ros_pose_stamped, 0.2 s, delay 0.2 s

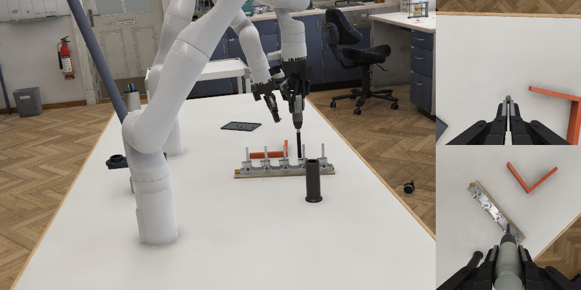R 489 10 221, 0 0 -100, 77 64 0, 32. L 465 335 101, 25 1 -97, 3 -100 -1, 3. Camera 217 -1520 623, 1 95 -31, 99 -4 -10
right_pose: {position: {x: 0.4885, y: 0.0100, z: 0.2213}, orientation: {x: 0.422, y: 0.906, z: 0.000, w: 0.002}}
right_gripper: {position: 0.0319}
left_pose: {position: {x: 0.4648, y: 0.3346, z: 0.1009}, orientation: {x: -0.992, y: -0.016, z: -0.124, w: 0.005}}
left_gripper: {position: 0.0026}

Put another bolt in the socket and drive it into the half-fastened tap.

right_pose: {position: {x: 0.4896, y: 0.0102, z: 0.2798}, orientation: {x: 0.426, y: 0.904, z: 0.005, w: 0.000}}
right_gripper: {position: 0.0221}
left_pose: {position: {x: 0.4843, y: 0.2917, z: 0.1063}, orientation: {x: -0.961, y: 0.217, z: -0.165, w: -0.040}}
left_gripper: {position: 0.0000}
